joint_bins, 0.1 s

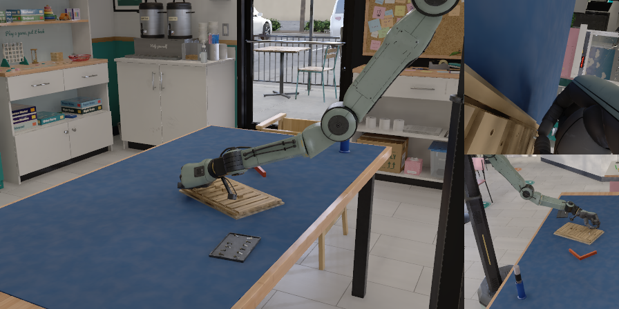R joints 24 27 44 -71 -24 11, 682 -400 30, -1 -85 -53, 100 -1 0, 0, tips 22 46 129, 25 66 131, 8 52 84, -13 50 75. Torso joints 705. Base. Camera 757 1294 637, -12 -95 -28, -99 12 -1

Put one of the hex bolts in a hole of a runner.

128 128 127 126 128 130 0 128 128 128 128 128 128 128 128 128 128 128 128 128 128 128 128
